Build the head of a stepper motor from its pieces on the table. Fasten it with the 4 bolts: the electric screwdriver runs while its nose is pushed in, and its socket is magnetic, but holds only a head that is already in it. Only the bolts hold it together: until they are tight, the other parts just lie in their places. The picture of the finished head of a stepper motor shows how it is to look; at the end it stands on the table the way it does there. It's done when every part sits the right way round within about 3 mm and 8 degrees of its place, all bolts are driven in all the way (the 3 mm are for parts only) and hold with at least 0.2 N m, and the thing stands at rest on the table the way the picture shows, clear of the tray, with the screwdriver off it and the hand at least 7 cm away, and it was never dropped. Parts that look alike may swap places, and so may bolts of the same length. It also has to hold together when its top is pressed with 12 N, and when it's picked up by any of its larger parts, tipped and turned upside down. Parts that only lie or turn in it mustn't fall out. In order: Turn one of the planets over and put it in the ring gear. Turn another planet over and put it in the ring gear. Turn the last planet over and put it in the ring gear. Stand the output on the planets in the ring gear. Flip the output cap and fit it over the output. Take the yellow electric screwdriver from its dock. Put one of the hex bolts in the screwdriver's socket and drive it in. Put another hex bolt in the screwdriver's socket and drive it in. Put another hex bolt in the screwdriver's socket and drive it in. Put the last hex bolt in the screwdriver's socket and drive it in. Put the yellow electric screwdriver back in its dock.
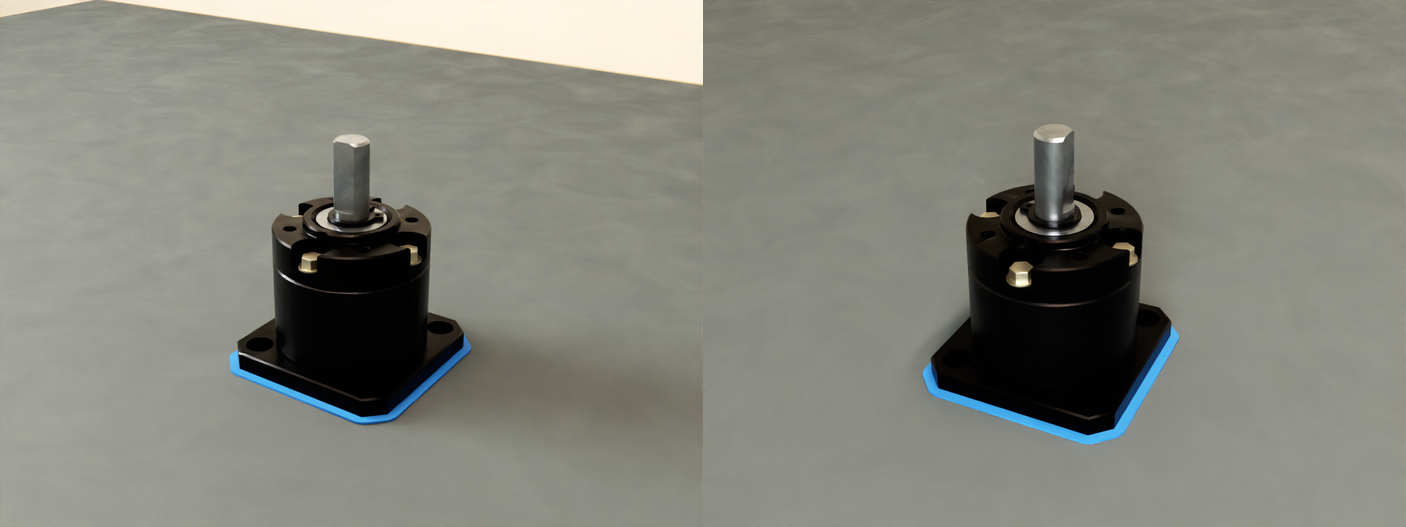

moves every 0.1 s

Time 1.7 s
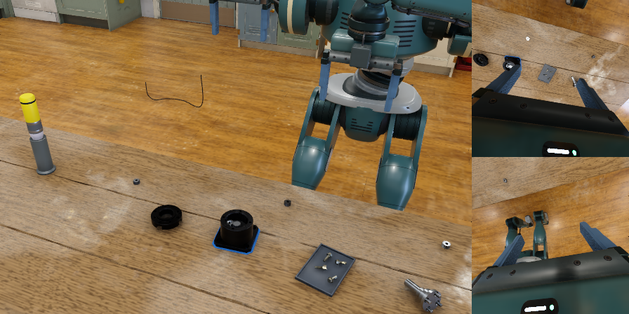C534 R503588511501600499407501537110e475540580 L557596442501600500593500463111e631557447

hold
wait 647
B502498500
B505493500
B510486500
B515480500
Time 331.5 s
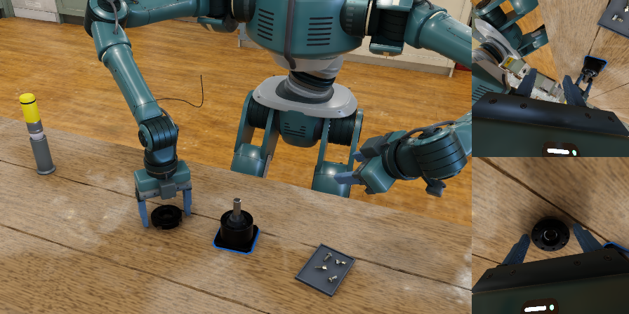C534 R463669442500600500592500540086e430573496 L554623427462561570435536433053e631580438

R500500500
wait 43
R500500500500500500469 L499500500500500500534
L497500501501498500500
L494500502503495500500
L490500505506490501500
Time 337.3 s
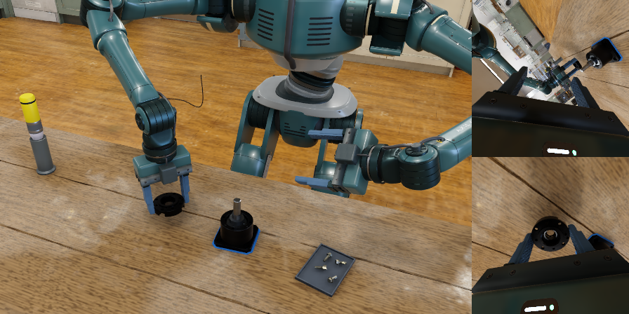C534 R465659443506600497589496546069e427568500 L534621435423528557472565430087e637588443

R514487500493488487500 L482499506515487503500
R515487500492488486500 L483500507515488504500
R515488501492488487500 L482500507515489504500
R515488501491488487500 L482499507515489504500
R516488501490488487500 L481499507514491504500
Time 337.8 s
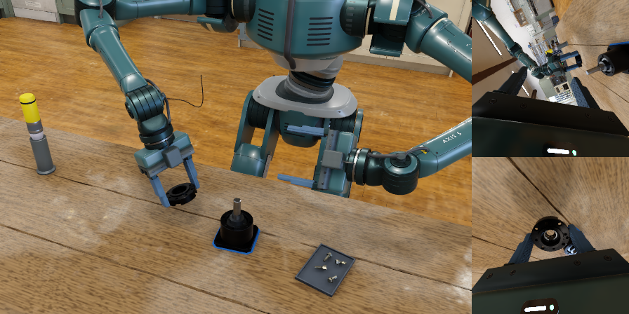C534 R473653443531594487574485565069e421571510 L524621438411509544481581445087e638594445

R515488501489488488500 L480499508511493504500
R515488501489488488500 L480499508507496503500
R515487501488489488500 L484498507504498501500
R515487501488490488500 L489498505501499500500
R515486501487490488500 L494500503
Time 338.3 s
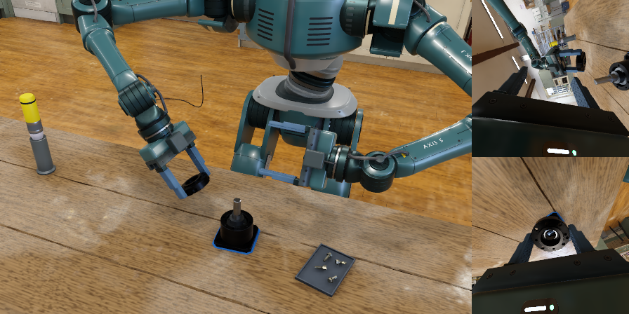C534 R481646443554581477556486582069e417578518 L516620442407501538482587454087e634599445

R515486500487490488500
R515486500486491489500 L499500500
R515486501486491489500
R515486501485491489500
R515486501485492489500
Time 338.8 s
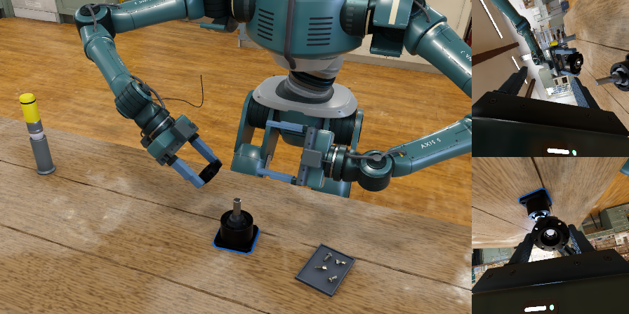C534 R489639443573562470539498592069e415586525 L515620442407501538482587454087e634600444

R515486501484493490500
R514485501484494490500
R513485502484494490500
R513485502483494490500
R514485502483495490500
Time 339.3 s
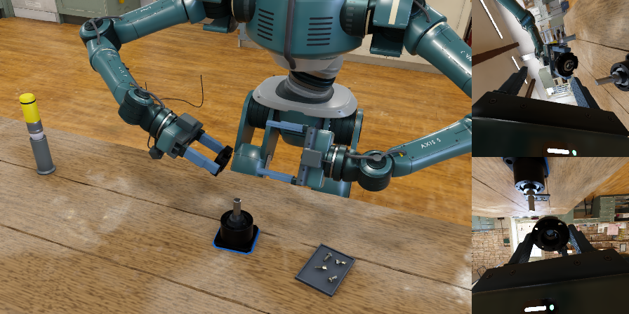C534 R495632444585540465531517594069e416596530 L515620442407501538482587454087e634600444

R514485502483496490500e505520507
R513485502483497490500
R513485502482497490500
R514486502483498491500
R515488500485499492500
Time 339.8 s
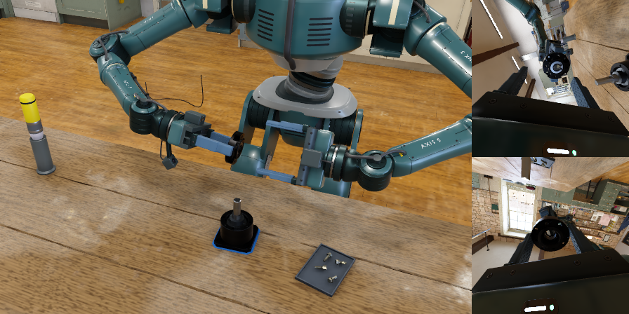C534 R502624445592513462530540587069e420608533 L515620442407501538482587454087e634600444

R515490498489499494500
R515493497492499495500
R512496497
R509499497
hold
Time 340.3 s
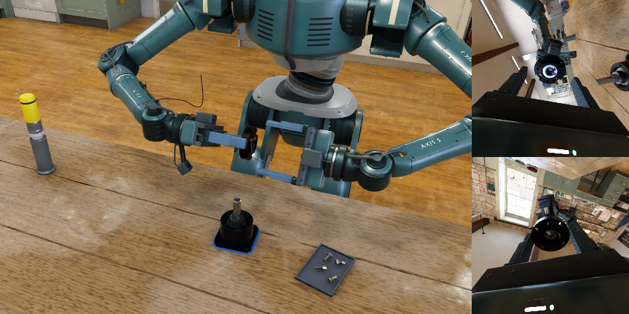C534 R509621444593500462533550580069e424614531 L515620442407501538482587454087e634600444

hold
hold
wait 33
L499500500
L497500501
L492500503
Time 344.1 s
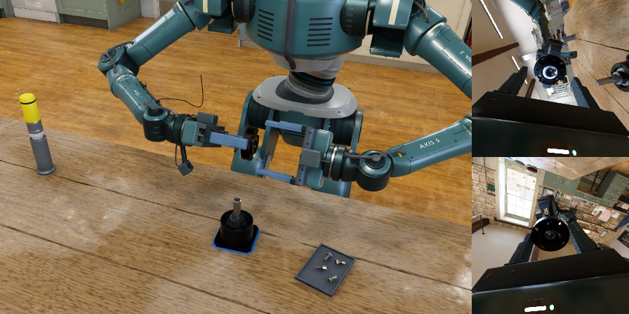C534 R510621444593500462533550580069e424614531 L514620442407501538482587454087e633600444

L488500505
L487500506
L488500506
L491500505
L494499503
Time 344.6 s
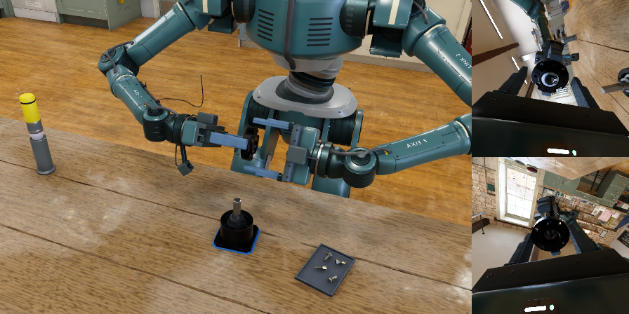C534 R510621444593500462533550580069e424614531 L508620445407501538482587454087e629602443

hold
L499500500
L500500500500501500469
hold
L500500500
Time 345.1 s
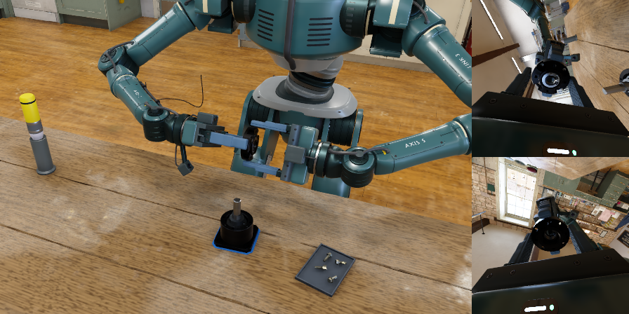C534 R510621444593500462533550580069e424614531 L508620445408501539481587454069e629602442

hold
hold
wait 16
R500500500499501500518
hold
R500500500500500500500
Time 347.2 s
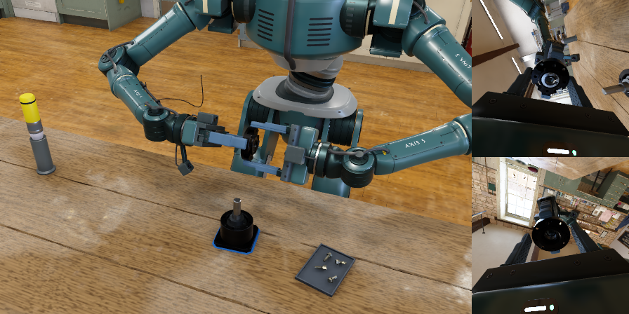C534 R510621444592500462533551580083e424614531 L508620445408501539481587454069e629602442

R500500500
hold
hold
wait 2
R499500501 L502500499
R496500502 L505500498
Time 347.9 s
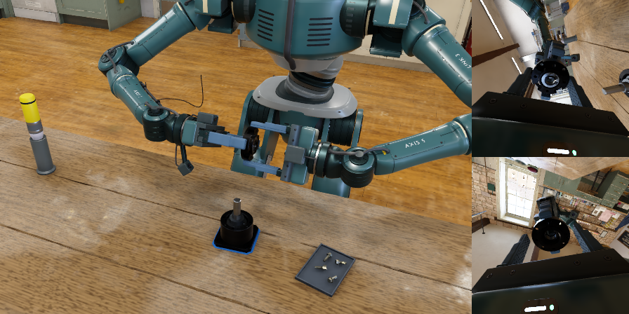C534 R510621444593500462533550580087e424614531 L508620445408501539481587454069e629602442

R489500505 L509500496
R481500508 L512500494498500499500
R472500512 L512501493495500498500
R463500515e489487523 L509503494491500497500
R456500517 L504505495487501495500
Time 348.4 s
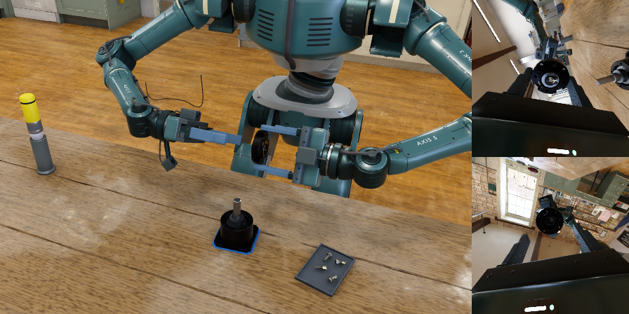C534 R498621449592500462533550580087e421611539 L513621442408506538484584448069e632598443

R453500518 L498506496484502494500
R458501517 L495507496482502493500
R466501513 L494507497481503493500
R477500509 L495506497481503493500
R487500505 L496506497482504494500
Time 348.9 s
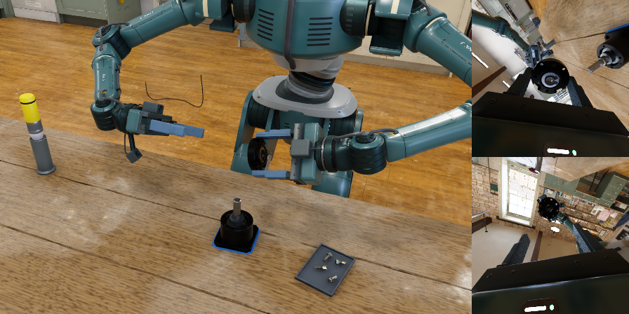C534 R478621456592500462533550580087e417605550 L511625440412529537490565424069e630589439

R495500502 L496506496482505493500
L496507496482506493500
L495506496483506493500
L496506496483507493500
L496506496483508492500
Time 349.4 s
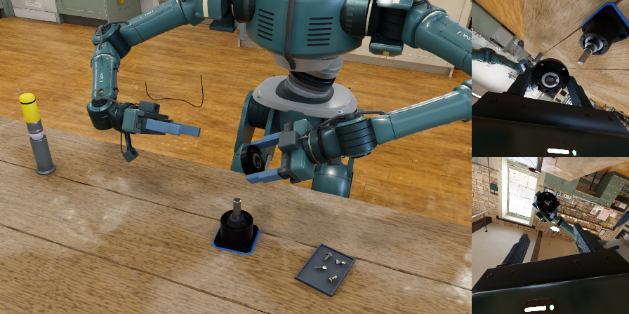C534 R477621457592500462533550580087e417605550 L509628438420551533487539409069e623579434

L496506496483508492500
L496506497484509492500
L497505497484509492500
L497505496485509492500
L496505496485510492500
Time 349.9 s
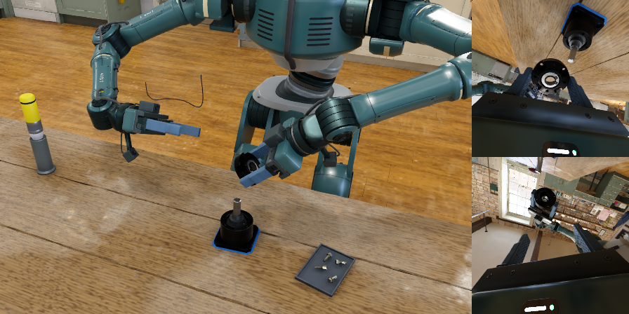C534 R477621457592500462533550580087e417605550 L507631437434570527476514404069e613567431

L496506496486511491500
L496506496486512491500
L497506496487512491500
L497505496487512491500
L497505496488512491500
